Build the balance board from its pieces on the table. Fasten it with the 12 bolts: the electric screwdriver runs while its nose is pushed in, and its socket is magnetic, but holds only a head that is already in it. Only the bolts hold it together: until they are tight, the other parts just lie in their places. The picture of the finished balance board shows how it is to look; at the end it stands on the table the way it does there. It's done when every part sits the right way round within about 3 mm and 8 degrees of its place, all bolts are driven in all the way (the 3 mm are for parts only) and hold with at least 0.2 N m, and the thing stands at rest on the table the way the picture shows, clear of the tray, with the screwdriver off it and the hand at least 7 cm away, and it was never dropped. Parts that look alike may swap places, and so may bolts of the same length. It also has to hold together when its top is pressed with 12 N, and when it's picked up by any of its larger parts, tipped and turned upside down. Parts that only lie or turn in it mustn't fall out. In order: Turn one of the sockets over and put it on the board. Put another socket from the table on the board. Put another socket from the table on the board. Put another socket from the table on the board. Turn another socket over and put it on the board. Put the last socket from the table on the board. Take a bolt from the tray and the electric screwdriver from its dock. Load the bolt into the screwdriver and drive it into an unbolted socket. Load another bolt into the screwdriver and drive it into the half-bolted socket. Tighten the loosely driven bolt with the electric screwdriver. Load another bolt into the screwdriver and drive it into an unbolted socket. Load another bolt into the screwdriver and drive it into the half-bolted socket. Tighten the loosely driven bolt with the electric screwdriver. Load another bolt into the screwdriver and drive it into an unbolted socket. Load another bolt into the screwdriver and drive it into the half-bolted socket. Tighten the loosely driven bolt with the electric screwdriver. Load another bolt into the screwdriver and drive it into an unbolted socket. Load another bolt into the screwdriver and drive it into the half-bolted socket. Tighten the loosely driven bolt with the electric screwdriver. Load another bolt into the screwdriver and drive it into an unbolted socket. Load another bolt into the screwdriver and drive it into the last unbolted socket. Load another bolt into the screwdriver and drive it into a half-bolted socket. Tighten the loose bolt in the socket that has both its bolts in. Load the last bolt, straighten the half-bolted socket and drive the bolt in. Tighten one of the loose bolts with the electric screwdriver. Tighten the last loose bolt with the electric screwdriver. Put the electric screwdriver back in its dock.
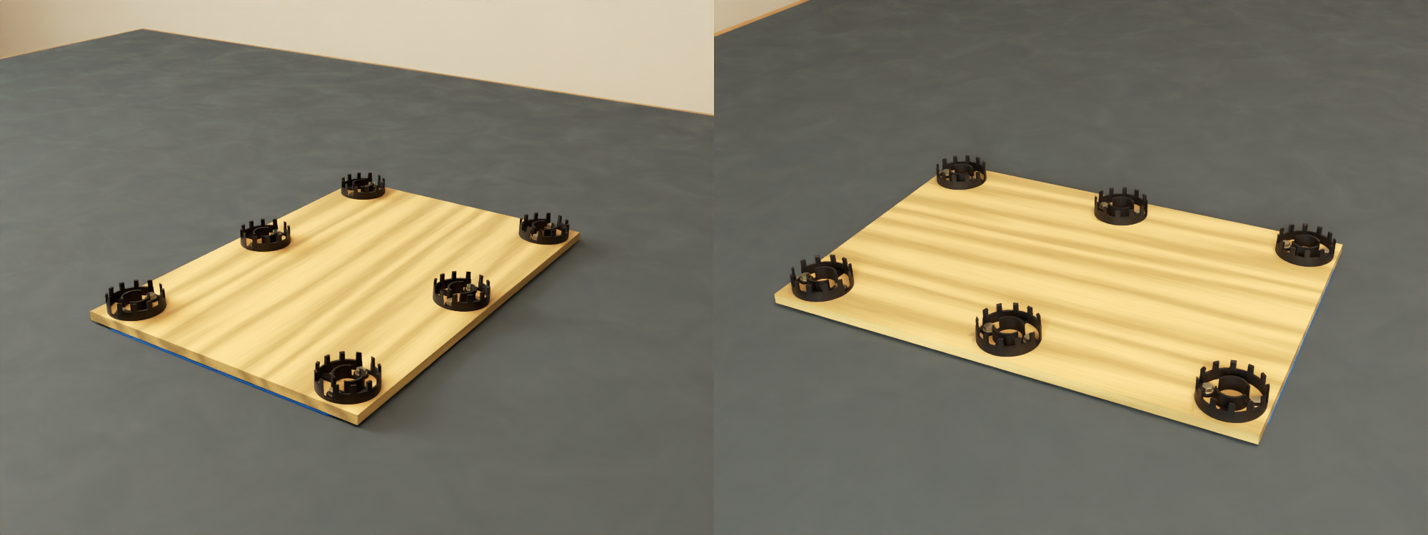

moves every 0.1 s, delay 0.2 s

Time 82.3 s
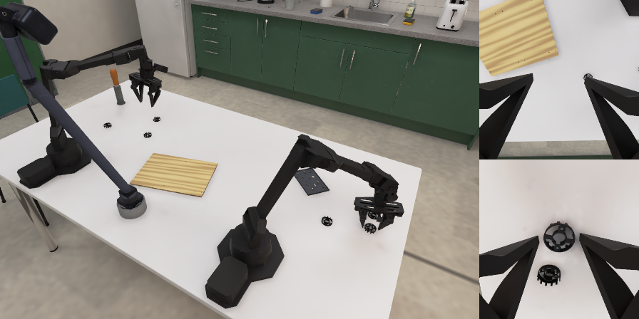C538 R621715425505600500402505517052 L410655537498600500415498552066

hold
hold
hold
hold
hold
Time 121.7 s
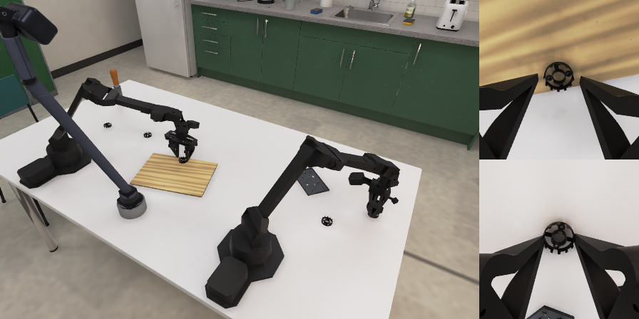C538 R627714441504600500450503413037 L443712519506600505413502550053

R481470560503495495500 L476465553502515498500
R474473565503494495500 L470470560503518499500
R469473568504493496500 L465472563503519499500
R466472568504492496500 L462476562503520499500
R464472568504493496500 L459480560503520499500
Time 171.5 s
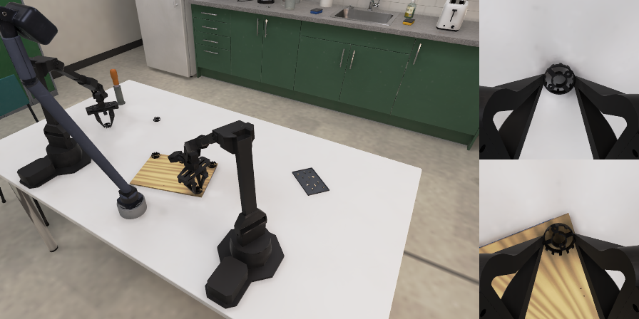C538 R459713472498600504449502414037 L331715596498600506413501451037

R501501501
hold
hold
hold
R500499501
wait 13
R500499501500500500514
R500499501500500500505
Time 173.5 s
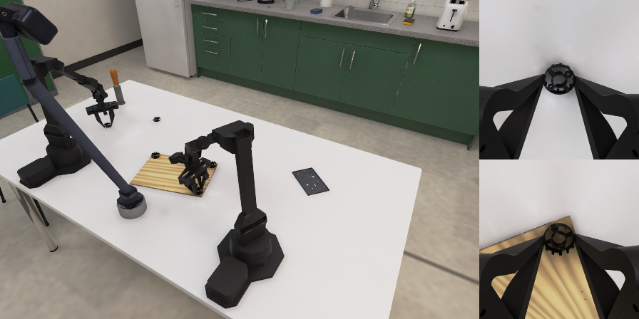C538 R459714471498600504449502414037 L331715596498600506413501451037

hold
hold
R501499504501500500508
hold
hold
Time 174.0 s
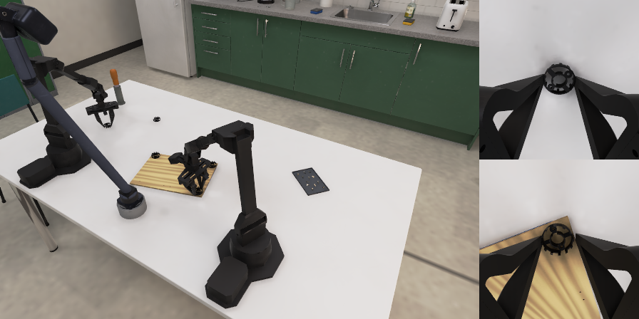C538 R459714471498600503450501414044 L331715596498600506413501451037

hold
hold
hold
hold
hold
hold
hold
hold
hold
hold
hold
R503499507
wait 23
R502497507502501501505 L500497503
R500490510503501502500 L500491505502500499500
R498482514504501503500 L502485508503500499500
R496474513504502503500 L506480507503499498500
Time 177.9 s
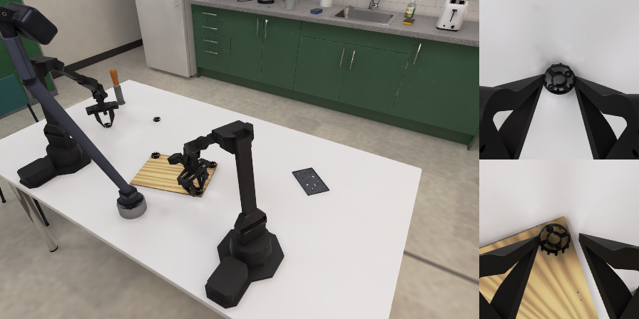C538 R458714470498600502450501413053 L331715596498600506413501451037

R495468510503504504500 L512475507503499496500
R493465505502505506500 L523474502501498493500
R493466502500508508500 L534474496499497491500
R492469502498512511500 L547479490495497488500
R491473503496516514505 L558484484492496485500
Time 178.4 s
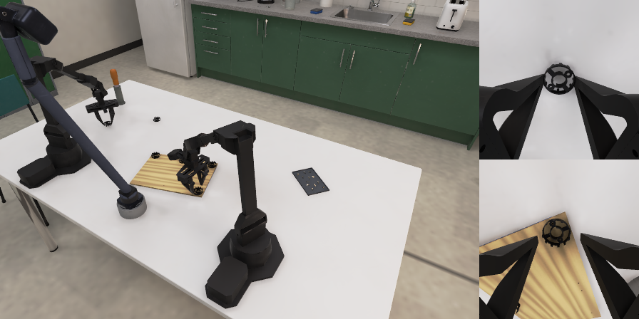C538 R458709471497600502448500415054 L333712595499600505414502449037

R490479504495518515500 L566486479490496483500
R490483505494519516500 L570486475488495482500
R489483507494520516497 L570487471487495482500
R488481508495521517500 L568486468486496481500
R488479510495521517500 L567484466485496482500
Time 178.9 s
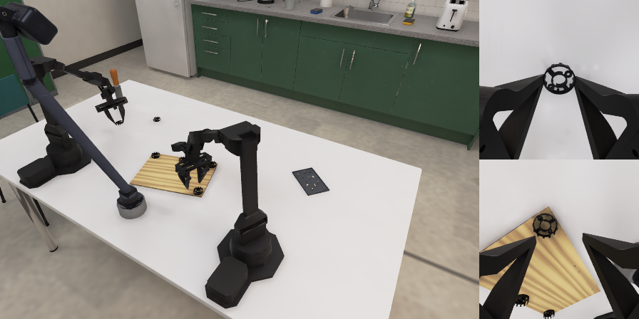C538 R455704470481598495433483428059 L356707586519598490418511444037

R488478511495521517500 L566481465484497482500
R489478512495520517500 L566478464483497482500
R489477513495521517500 L565477462482498482500
R490475514495521517500 L563475460481498483500
R491473515495521517500 L562473459481498484500
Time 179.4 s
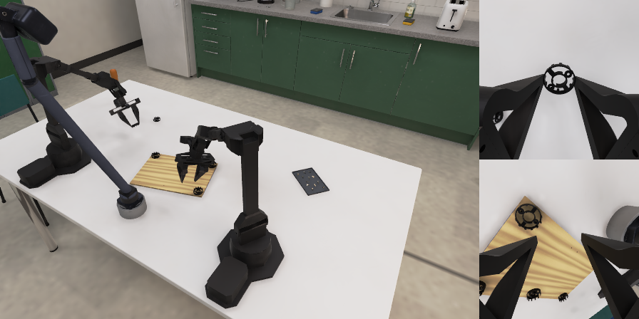C538 R451700472460591493422462450056 L380703571541587471424515437037

R492472517496520517500 L559471458481498484500
R494472520496520517500 L557469459481498484500
R495471521496520517500 L554468460480498484500
R496469523496521517500 L551468462480499484500
R498468525496521517500 L549469462480499485500
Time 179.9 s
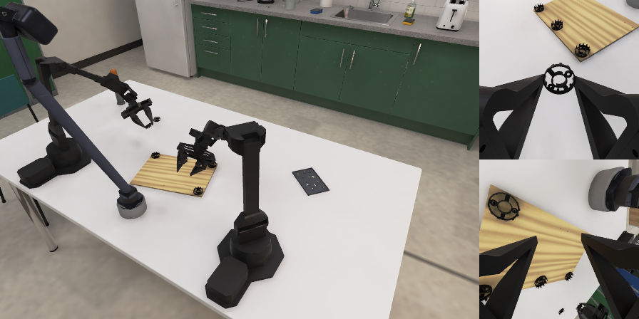C538 R448694477443582498421445472056 L399696556555569453427512432037

R499467526496521518500 L547469463480499485500
R501466527497520518500 L545468463480498485500
R502465528497520518500 L544466463479498486500
R504464528497520518500 L542465463479497486500
R506463529497520518500 L541465464478497487500
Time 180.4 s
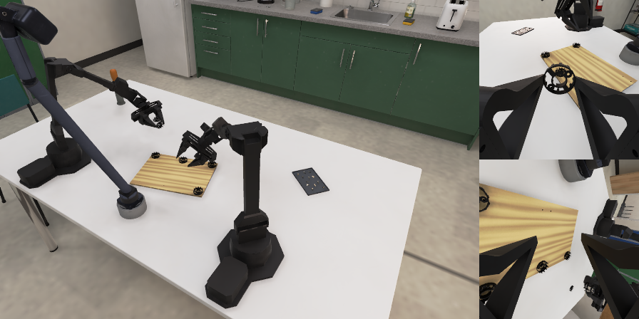C538 R447686485428569508431428497056 L416687540566543438430504428037

R508462531498520518500 L539466464478496487500
R511462532498520518500 L537468466478496488500
R513462532499521518500 L535469468478495488500
R516461531499520518500 L534471470478494489500
R519461531499520518500 L533473471478493490500
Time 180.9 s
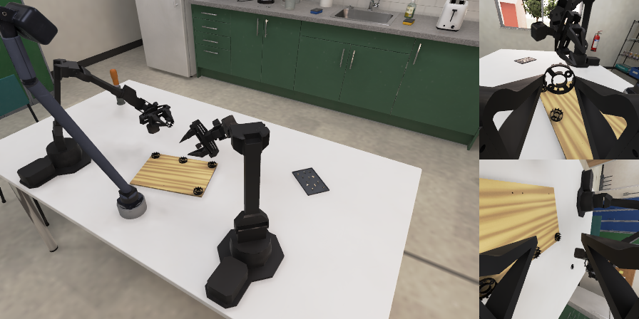C538 R449678495419554523450416519056 L431678526573514433434492426037

R521462530499519518500 L531477473479493491500
R519465532499518517500 L527481477482493492500
R514468533500516515500 L522485482485493493500
R503473530501512513500 L517488489489494494500
R494480526502509510500 L512489493492495495500
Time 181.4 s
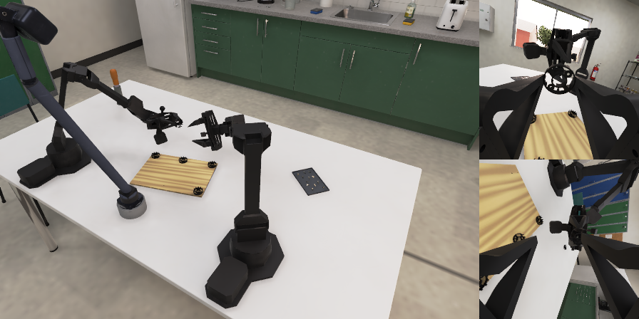C538 R456668507417536543478408534056 L443672513579487440439474425037

R487487520
R483490515 L505489499
R483491510
R487491507
R492491505
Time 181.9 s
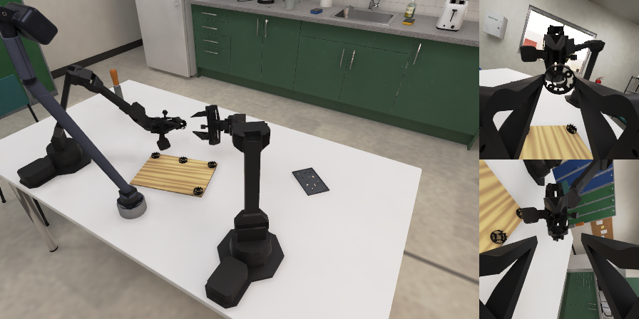C538 R454665515419528551490407536056 L446671511582481446443469424037

hold
hold
hold
hold
hold
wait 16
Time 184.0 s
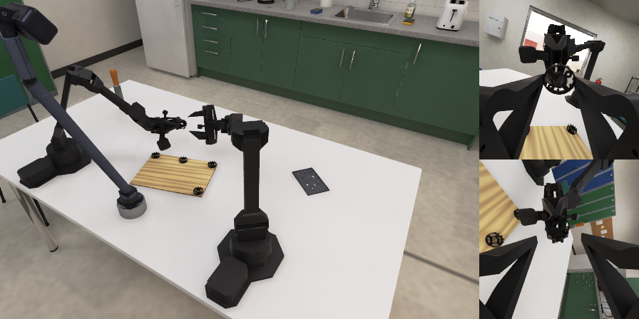C538 R452665516419528552491407536056 L446671511582481446443469424037

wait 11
R496489502
R495489503
R492490504503500501503
R489491505
R486493506503499500497
R483494507
R482494508
R483493508
R486492507502500501500
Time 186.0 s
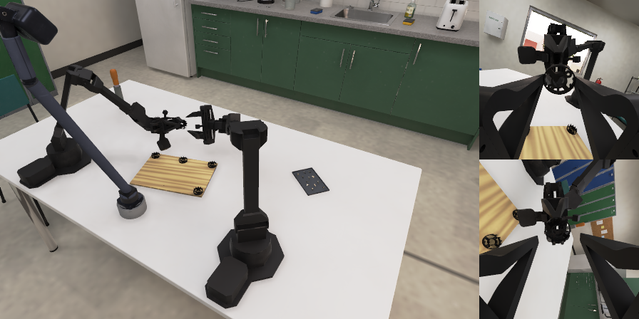C538 R450666517419529552490407536053 L446671511582481446443469424037

R489491506
R491491505
R492490504502500502503
hold
R494489502503500502497
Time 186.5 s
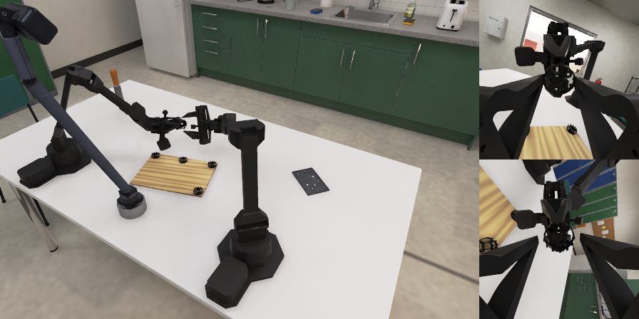C538 R445668519420530552489407536053 L446671511582481446443469424037

hold
hold
R496490501502499501469
hold
hold
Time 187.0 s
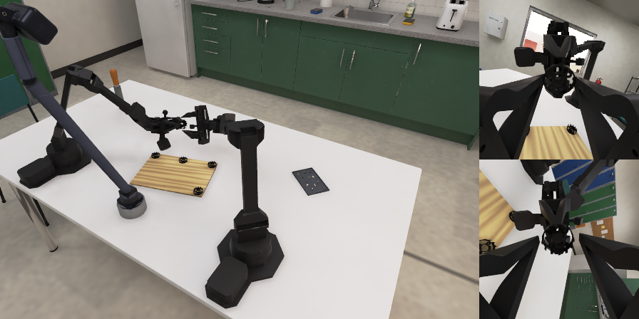C538 R445668519419529552491407536046 L446671511582481446443469424037

hold
R497489501502499501490
R497489501503499501490
R497489501503499501490
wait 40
L502490499500501497514
L502490499500501497513
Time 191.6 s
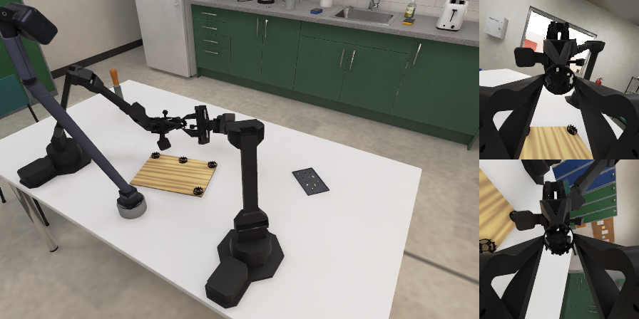C538 R445668519419529552490407536037 L446671511582480446443469424037

hold
L502490499500500497500
L500489501
L496488503500500496500
L490488506500500496503
L485491512501500496500
L481492515502501497504
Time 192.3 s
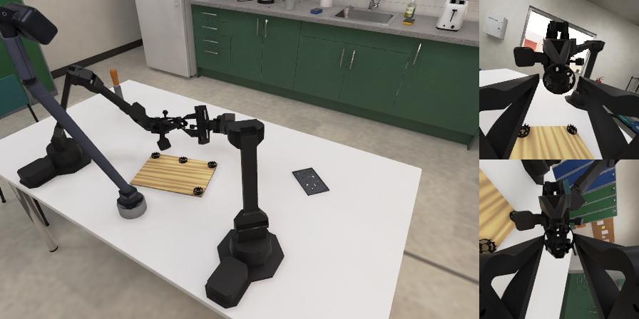C538 R445668519419529552490407536037 L446671511582480446442469424050

L478489516503503497500
R498488500 L478485512504507496500
R501486498502500501500 L481482508507511496500
R500483494502499502500 L485483505510514496500
R495480489501496502500 L488485504514516497500
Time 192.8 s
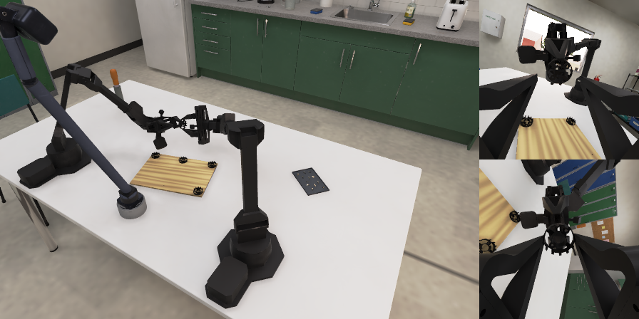C538 R445668519419529552490407536037 L439673515579482442439471426055

R487482484498493501500 L491486505517516498504
R479491480494490500500 L491489507519515499500
R471499475490488498500 L491493510520514500497
R466502471488485496500 L490497514521513502500
R465507468486484494500 L490500519522512503500
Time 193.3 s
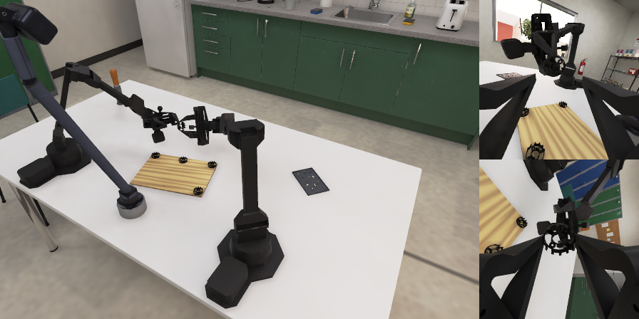C538 R443669516417532546488410541037 L434674516567494426427479435059

R467511466485485492500 L490502523523510503500
R470513465485486490500 L490505528523509503500
R473514464486487488500 L490508531524508504500
R477514465486488486500 L491510535524507506500
R480515468486490484500 L491513538523506507500
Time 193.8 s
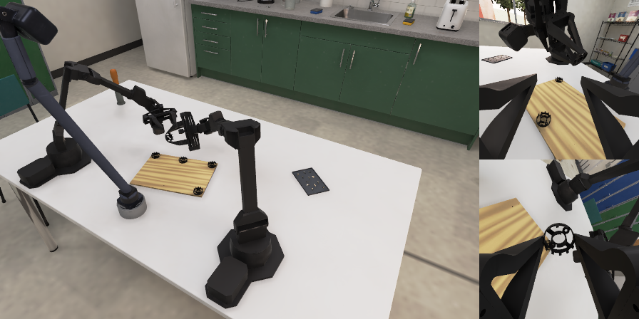C538 R431675503414547522472423557037 L429681522553521418418488444056

R484515471487492483500 L490515542523504507500
R488514473489494481500 L489516545523503507500
R491513475490496480500 L487516550524502508500
R494513479492498479500 L484514554524502508500
R496513482493499479500 L483513558524502508500
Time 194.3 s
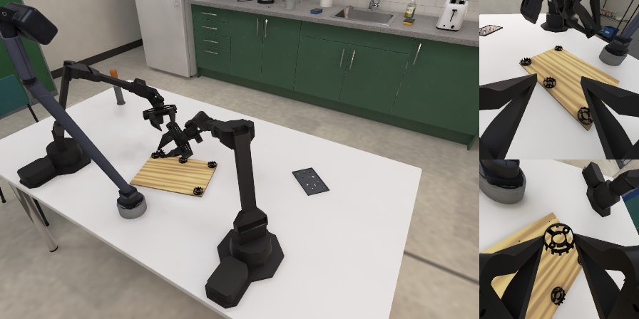C538 R425684490426567499450447568037 L424689535541550424414494449056

R499513486495501478500 L483513561524501508500
R501511489497503478500 L483511563524500509500
R502509492499504477500 L483509564524499509500
R502506495502505478500 L483506564524499508500
R503504499504507478500 L483503565524499508500
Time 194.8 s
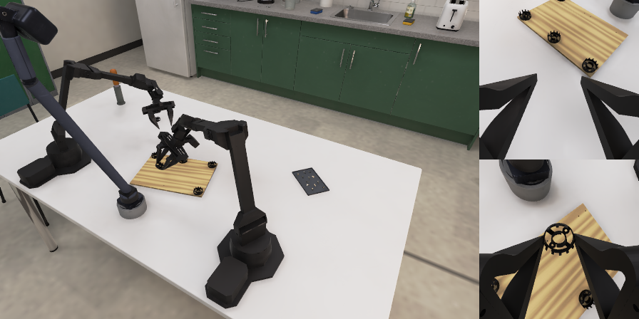C538 R425693482450586489439474575037 L417697556531576442413498451056

R503502502506508479500 L483500566524498508500
R503499504508509480500 L480498568524498508500
R502498506509509482500 L477496568524498508500
R500500507510509485500 L474494568524498509500
R499503507509507488500 L473492567524497509500
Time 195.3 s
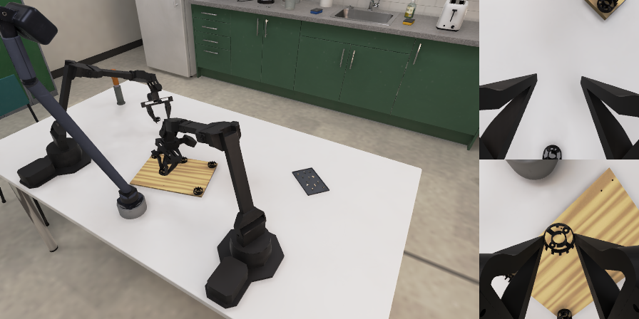C538 R428698480481598495443493582037 L408702581518594471413501450056

R499506505507505491500 L473491565523498509500
R499507503505503494500 L476493560521498507500
R498505502 L480496552518498506500
R497502502 L486502541514499504500
L491508527509499503500
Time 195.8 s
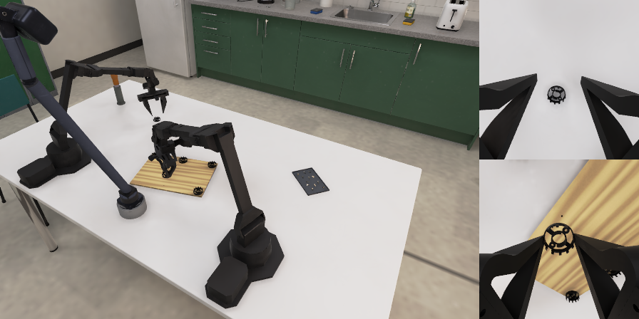C538 R430702481497600503450496586037 L396702604505600499414503449056

R497498500502500501500 L496510516506500502500
L499508509
L500505505
hold
hold
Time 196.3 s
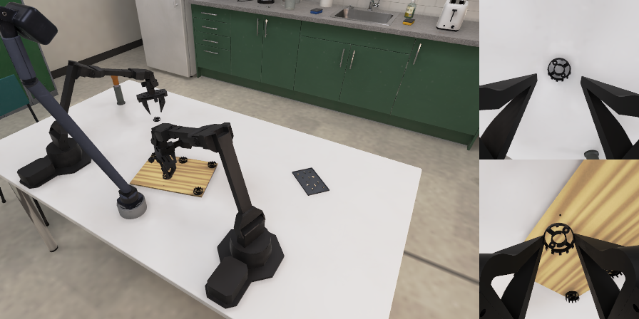C538 R429703482498600505450495586037 L393707612500600508414504449056

hold
hold
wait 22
R497496499 L500497502
R497498499 L500499502
R496502498 L500502501501500499503
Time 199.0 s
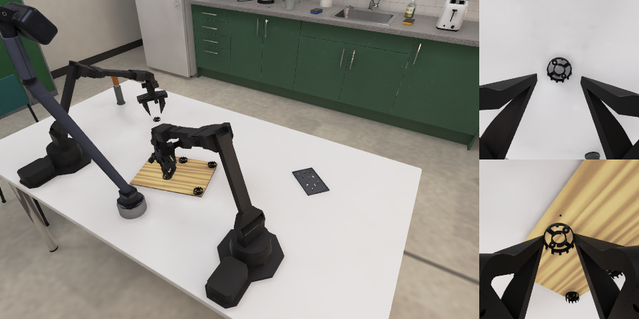C538 R429704482498600505450495586037 L393708612499600508414504449056

R496507497500500501500 L501506500500500499500
R496512496 L502509500500500499494
R495515496500500502500 L502511500500501499500
R495515495 L502511500501501499492
R495512495 L502509500
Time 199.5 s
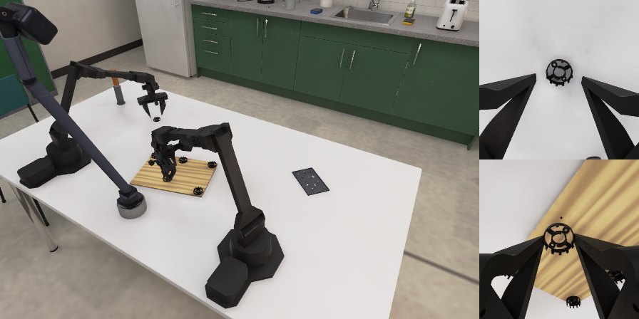C538 R429708481498600505450495586037 L393712612500600508414504449052

R495508495 L501506501
R495504496
L501499501
hold
L501497501
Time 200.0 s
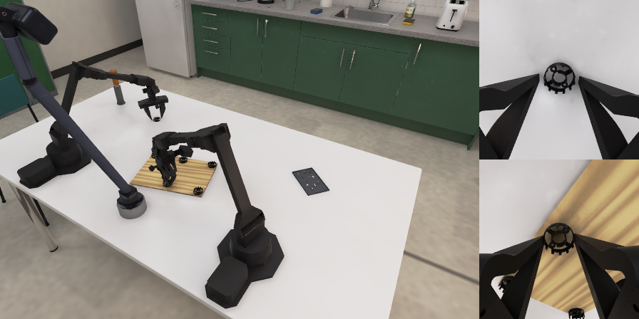C538 R428712480497600505450495586037 L393716612500600508414504450050

L501497501500501499470
hold
hold
L501495502501500499500
hold
hold
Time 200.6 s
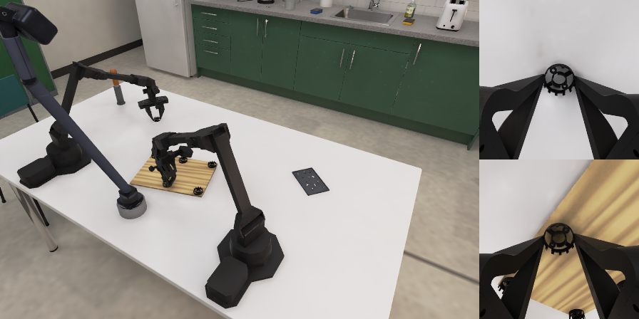C538 R428712480497600505450494586037 L393716612500600507413504450038

L501495502501500499490
L501495502501500499490
L501495502501500499490
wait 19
R495498499
R493500499
R493501498
R493500499
R494498500
R496497500
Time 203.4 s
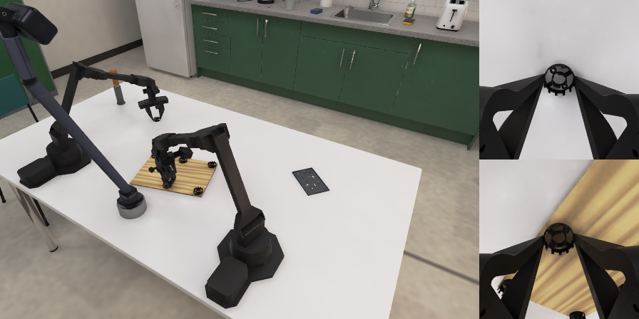C538 R428714479497600504450495586037 L393716612500600507413504450037

hold
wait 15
R497497499501500501514
R497497499501500501505
hold
hold
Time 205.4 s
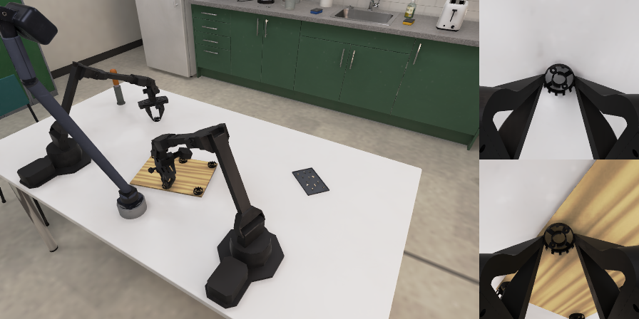C538 R428714480497600505450494586038 L393716612500600507413504450037

R496497501501500501507
hold
hold
hold
hold
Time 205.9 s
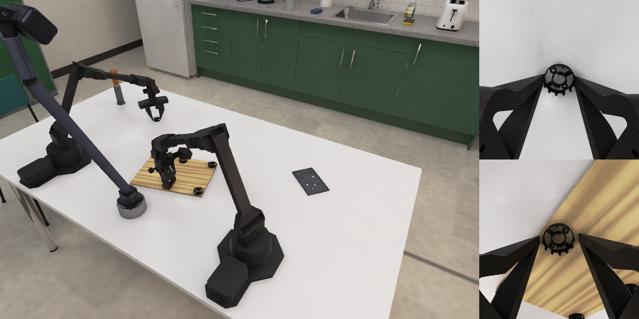C538 R427714480497600505450494586050 L393716612500600507413504450037

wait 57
R497492500501500502504 L502491503
R495481502502500503500 L505481506503500497500
R495472504503500504500 L508473506
R499464507 L511466503504500496500
R504459514504498504500 L515462496504499496500
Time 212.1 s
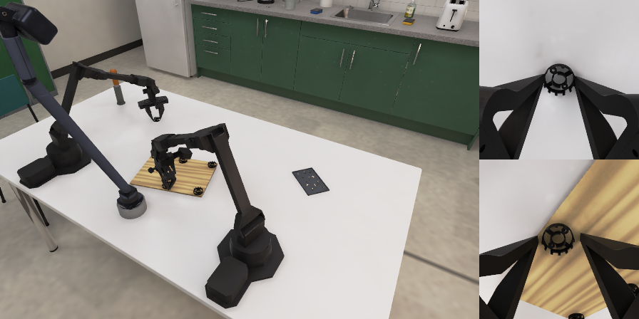C538 R427714479497600505450494586054 L393716612500600507413503450037

R513458521505497504500 L520462483503499496500
R526463530504495503497 L526464469503499496500
R540469537504494501500 L532468456503499496500
R551475542504492500495 L536473446502499496500
R557479545504491500500 L539477440502499496500
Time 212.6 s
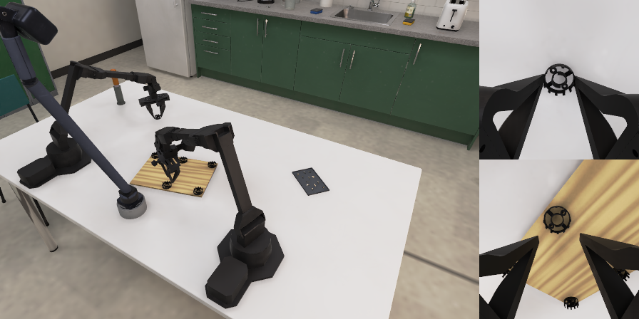C538 R433706483497600505445494583051 L397709606500600507414504448037

R561481544504491501497 L538479436502499495500
R565484541504491500500 L535479434502498495500
R566484537504491500496 L531479432501498495500
R567485534504490499500 L527479431501498495500
R569484529504490499497 L523481430501498495500
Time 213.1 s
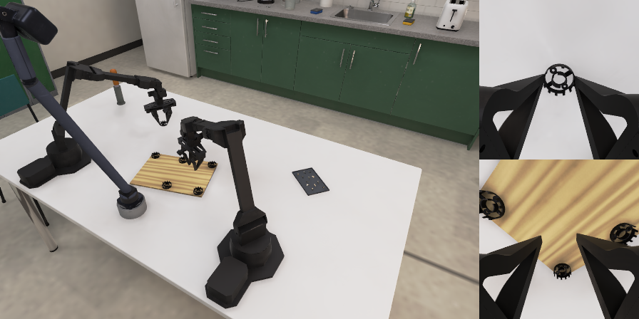C538 R456704498498600506434495575041 L410706582502600507416505446037

R573484524504489499500 L521482427500498495500
R576483519504490499497 L517482425500498495500
R576483516503490499500 L512481425500498495500
R575483512503490499496 L507480425500498495500
R575484508503490498500 L502480426499499495500
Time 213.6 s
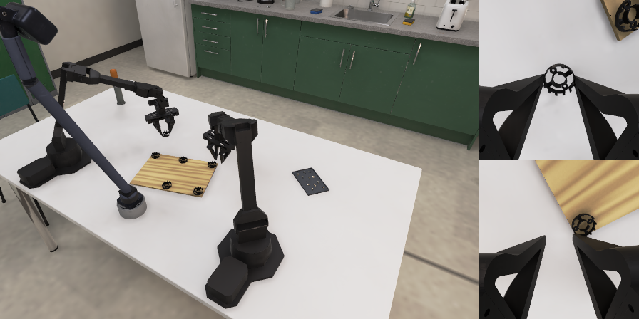C538 R484703507500600506423496563034 L418704554503600506418506442037

R575484502503489498497 L497481427499498495500
R576484497503489498500 L492481426499498495500
R575485493503489498497 L487482427498498495500
R575487490503490498500 L484482428498498495500
R574488486503490498496 L480483430
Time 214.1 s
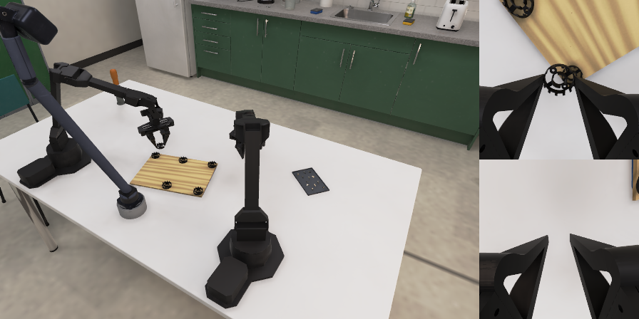C538 R516702508502600505412499548024 L417701522505600505421507439037

R574488483502490498500 L477485432498498496500
R572488479502490498497 L475488436498498496500
R570488476502490497500 L475491444497498496500
R568487472502489497496 L477496454
R566486468502489497500 L480503467498499498500
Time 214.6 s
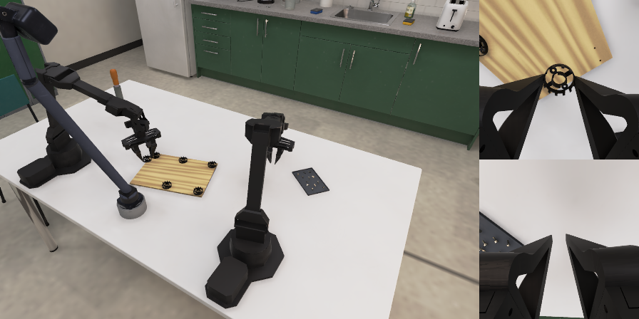C538 R541702501503600504406501535017 L408700499507600504423508436037

R565486464502489497497 L485506478499500499500
R563487461502489497500 L492506487
R557492461501490498500 L497503493
R547501463500492499500
R535508470500494499500
